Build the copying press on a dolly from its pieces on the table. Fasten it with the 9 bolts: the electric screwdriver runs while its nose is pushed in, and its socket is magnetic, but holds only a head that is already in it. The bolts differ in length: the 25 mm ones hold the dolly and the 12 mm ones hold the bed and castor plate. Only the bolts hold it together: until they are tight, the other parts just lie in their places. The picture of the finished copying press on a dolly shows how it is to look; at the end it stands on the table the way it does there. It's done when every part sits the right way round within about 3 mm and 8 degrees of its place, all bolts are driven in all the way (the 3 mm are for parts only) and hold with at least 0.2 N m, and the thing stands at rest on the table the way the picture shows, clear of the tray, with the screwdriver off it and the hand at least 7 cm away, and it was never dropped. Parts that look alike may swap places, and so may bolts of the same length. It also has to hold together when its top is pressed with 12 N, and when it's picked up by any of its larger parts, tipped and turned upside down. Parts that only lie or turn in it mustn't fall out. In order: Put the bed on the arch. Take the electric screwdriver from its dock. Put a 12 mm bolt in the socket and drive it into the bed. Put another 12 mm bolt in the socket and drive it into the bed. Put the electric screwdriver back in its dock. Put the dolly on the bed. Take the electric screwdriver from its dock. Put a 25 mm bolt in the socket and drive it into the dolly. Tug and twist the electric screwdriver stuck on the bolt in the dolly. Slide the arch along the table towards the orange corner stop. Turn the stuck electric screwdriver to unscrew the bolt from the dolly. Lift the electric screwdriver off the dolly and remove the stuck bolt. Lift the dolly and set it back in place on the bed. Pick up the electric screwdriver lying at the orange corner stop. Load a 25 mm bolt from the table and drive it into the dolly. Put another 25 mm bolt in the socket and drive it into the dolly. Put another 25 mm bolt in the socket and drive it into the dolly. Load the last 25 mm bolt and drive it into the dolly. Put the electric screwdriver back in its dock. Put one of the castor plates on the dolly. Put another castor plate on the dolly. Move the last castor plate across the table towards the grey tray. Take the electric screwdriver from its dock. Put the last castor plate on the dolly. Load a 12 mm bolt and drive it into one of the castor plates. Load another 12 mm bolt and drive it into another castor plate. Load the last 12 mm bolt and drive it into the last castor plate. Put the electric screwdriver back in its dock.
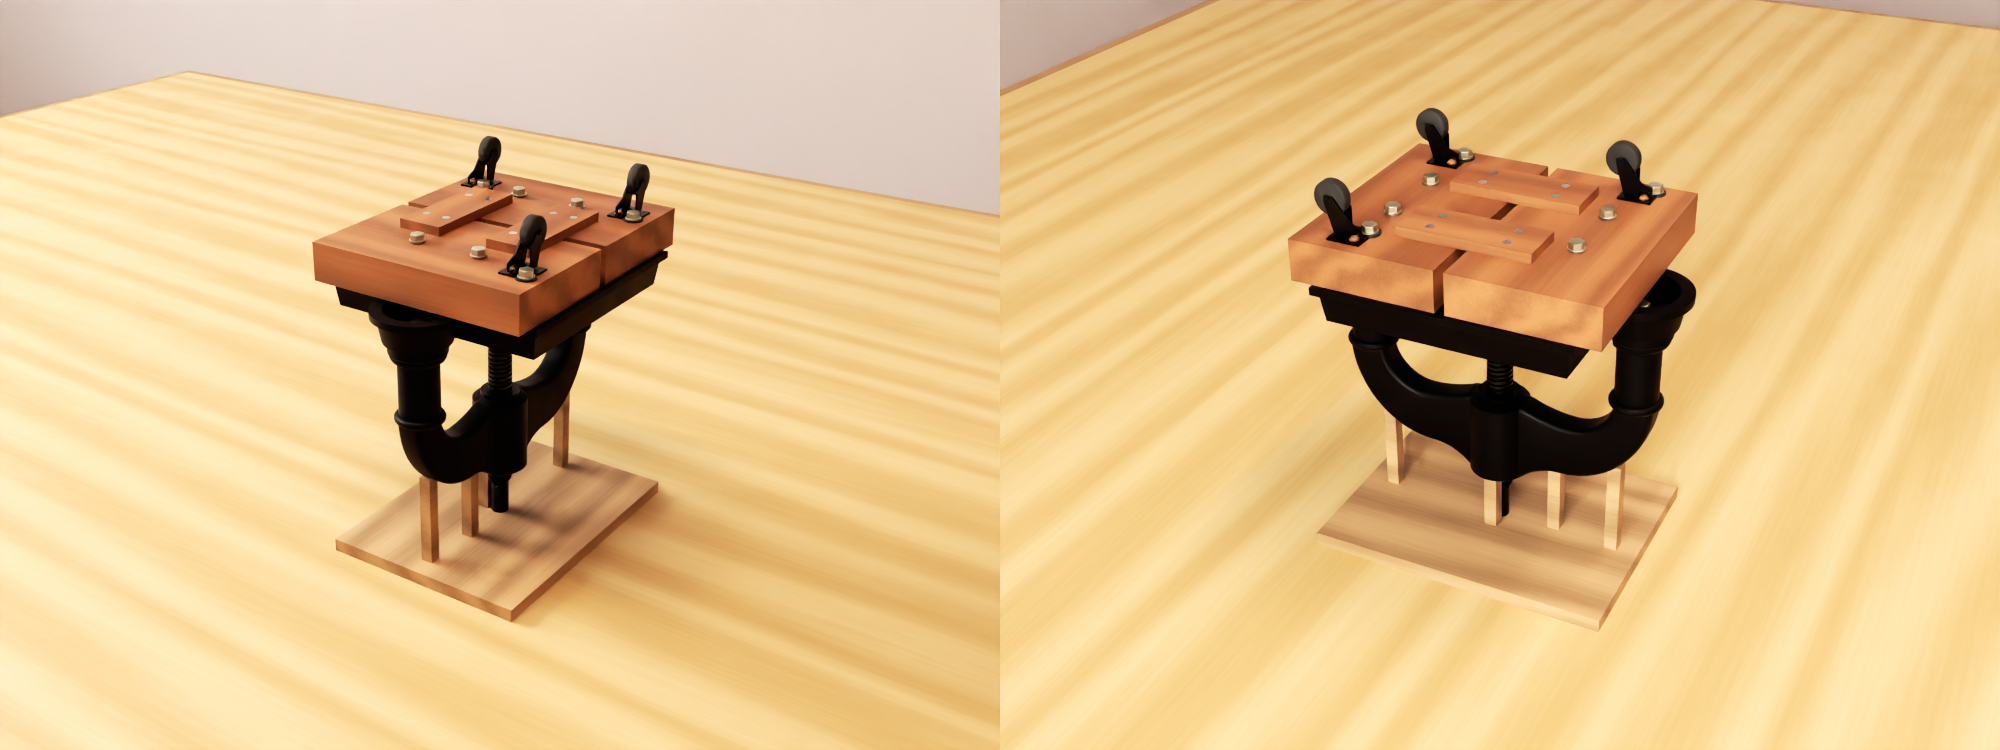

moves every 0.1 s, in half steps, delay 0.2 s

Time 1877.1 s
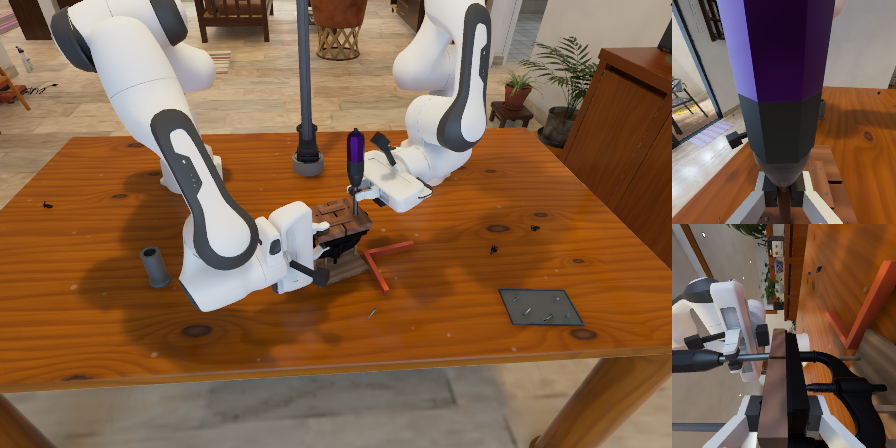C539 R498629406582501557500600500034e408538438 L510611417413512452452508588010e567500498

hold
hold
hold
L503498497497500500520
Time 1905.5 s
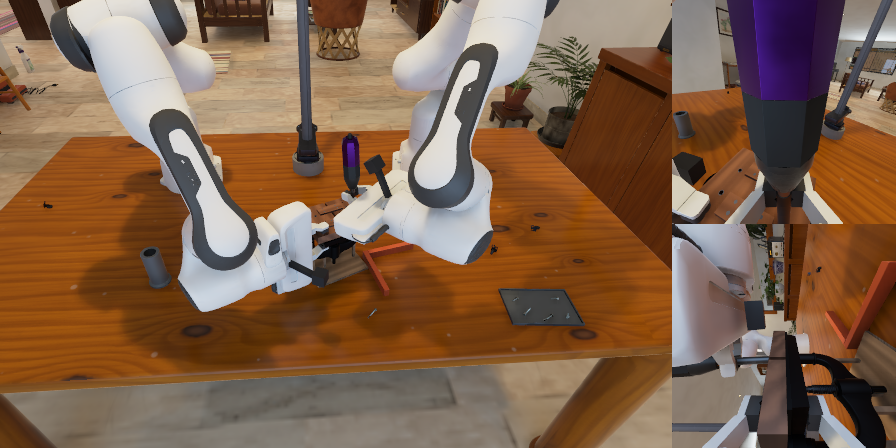C539 R498629406582501557500600500033e408538438 L508611420427508568567488574010e578522461

R499500504 L499500499500490500500
L500500497500484500500
L499500496499472501500
R499500504 L499502493499462501500
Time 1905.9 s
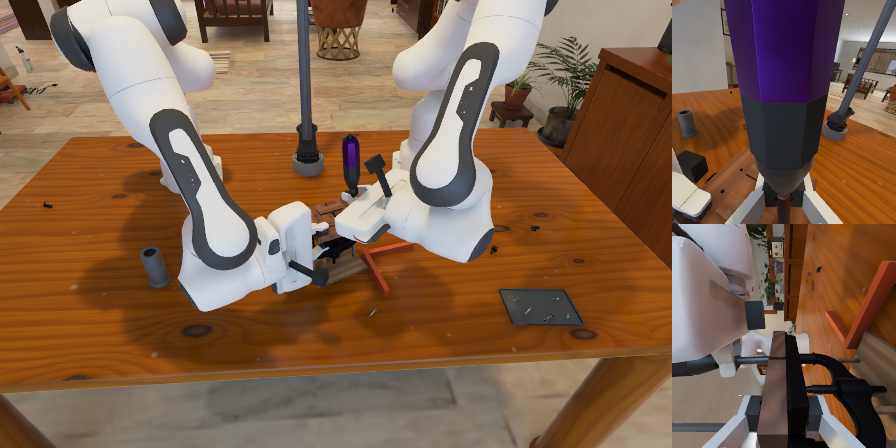C539 R498629406582501557500600499033e408538438 L508611420424508564563488576010e578521462

L499502496500460500500
L501502496500464500500
L501500496500462500500
L501500496500462497500
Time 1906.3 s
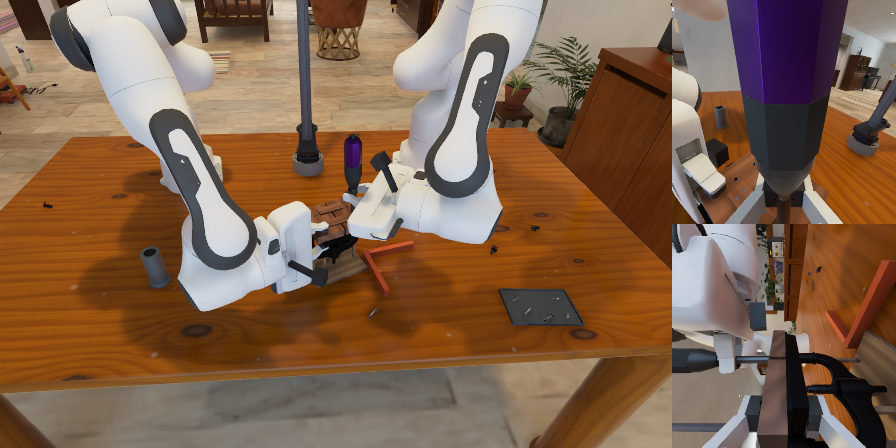C539 R497629406582500557500600500033e408538438 L508611419409507540539489591010e579515470

R499500504 L501502496500462497500
L501502496500462500500
L503502497500462500500
L503502497501464499500
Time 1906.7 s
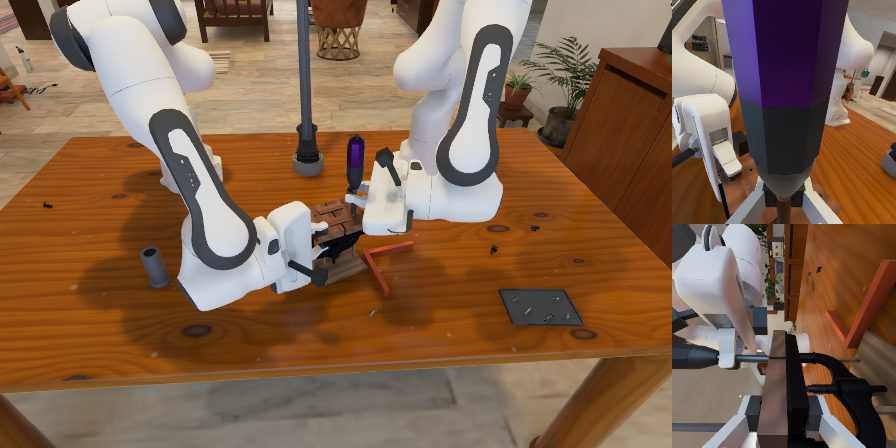C539 R497629406582500557500600500034e408538438 L508611418401507516515489598010e577510476

L503502497501464499500
L504500499501464499500
R500500503 L504500499501464499500
L504500499501464499500
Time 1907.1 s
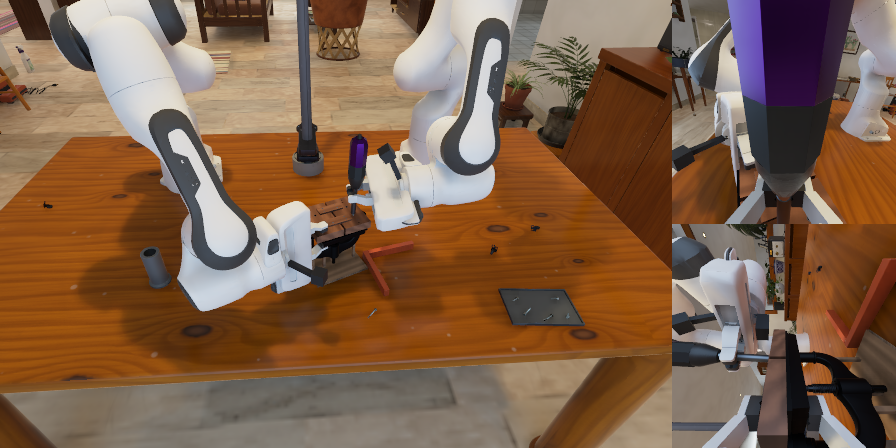C539 R497629406582500557500600500034e407538438 L508611417401507487486489598010e575506483

L503500500501464499500
L504500499501468499500
L503502500501472499500
R499500501 L503502503501482499500
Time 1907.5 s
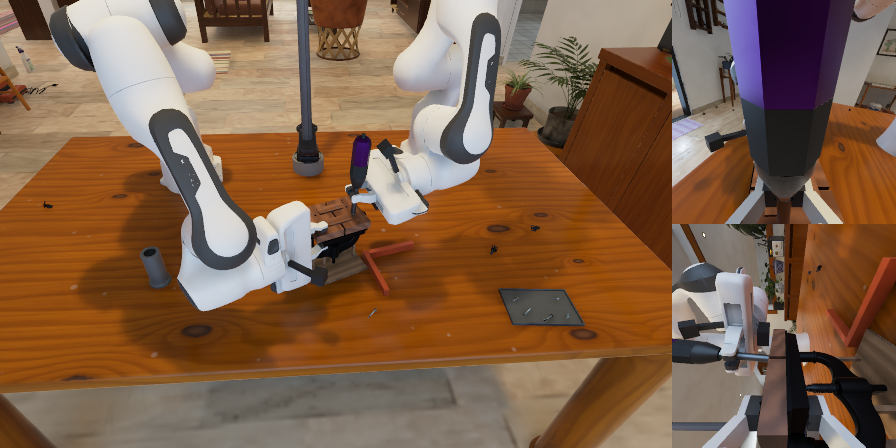C539 R497629407582500557500600500034e407538438 L509611416408507462461488591010e570503491

L503502503501492499500
hold
hold
hold
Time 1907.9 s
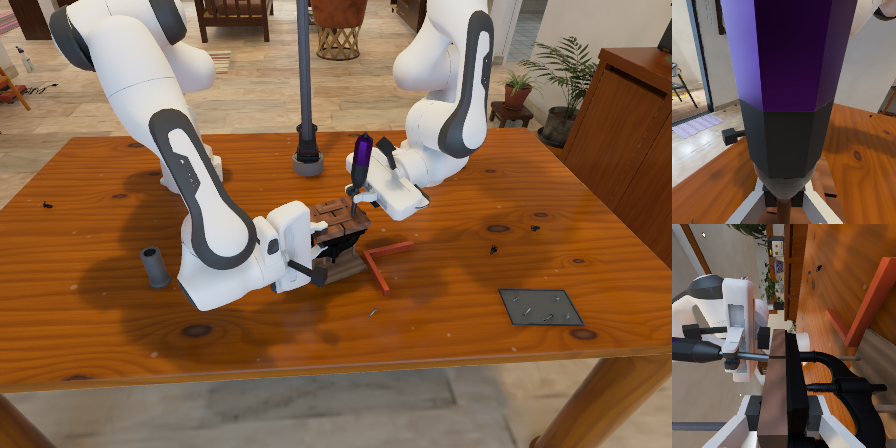C539 R497629407582500557500600500034e407538438 L509611416413508451450489586010e568501495

hold
hold
hold
hold
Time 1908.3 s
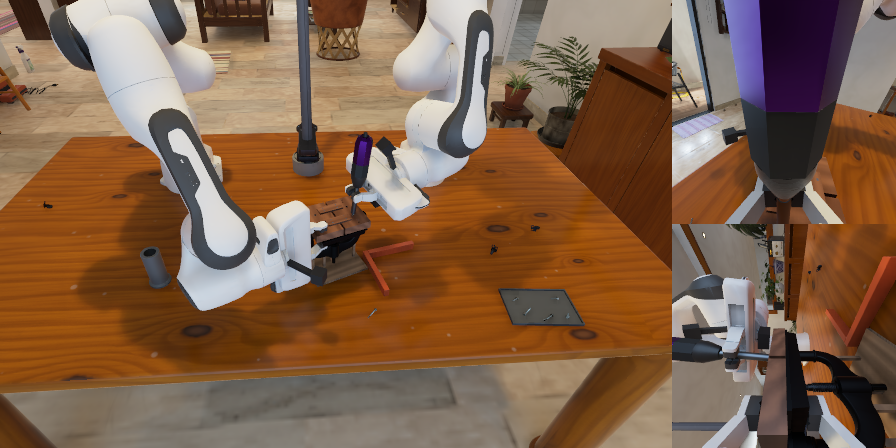C539 R497629407582500557500600500034e407538439 L509611416414508450450489586010e568501495

hold
hold
hold
L500500500501502501500
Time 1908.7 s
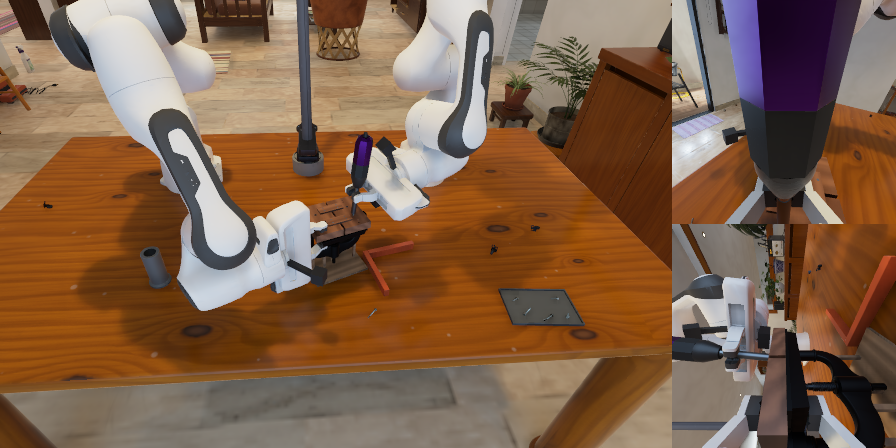C539 R497629407582500557500600500034e407538438 L509611416414508450450489586010e568501495

hold
L500500503
hold
hold
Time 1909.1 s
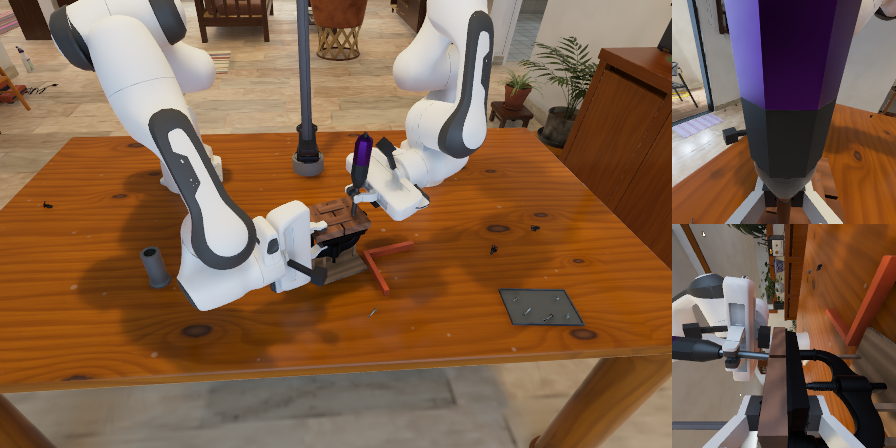C539 R497629407582500557500600500033e407538439 L509611416413507451450489586010e568501495

hold
hold
hold
hold
